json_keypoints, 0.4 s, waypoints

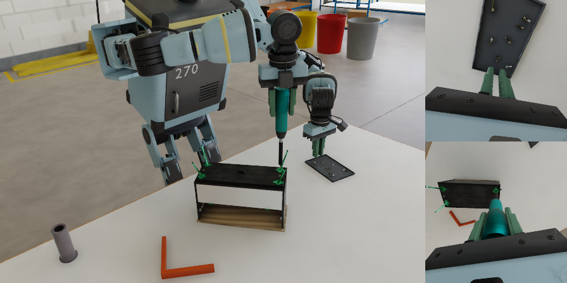R 560 -60 335, 1 0 -100, 58 82 0, 36. L 449 249 37, 0 0 -100, -14 -99 0, 12. Base. Camera 1143 -685 716, -72 50 -48, 60 80 -7
{"right": {"points": [558.8, -60.2, 455.3, 543.4, -83.5, 335.2, 576.0, -37.4, 335.3]}, "left": {"points": [448.8, 249.2, 156.7, 447.0, 233.0, 36.8, 451.5, 264.9, 36.7]}, "base": [0.0, 0.0, 0.000]}

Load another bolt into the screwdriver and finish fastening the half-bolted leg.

{"right": {"points": [559.7, -63.2, 445.3, 554.8, -71.7, 325.2, 566.4, -55.3, 325.3]}, "left": {"points": [458.7, 250.5, 149.2, 454.7, 235.0, 29.2, 461.5, 266.4, 29.2]}}
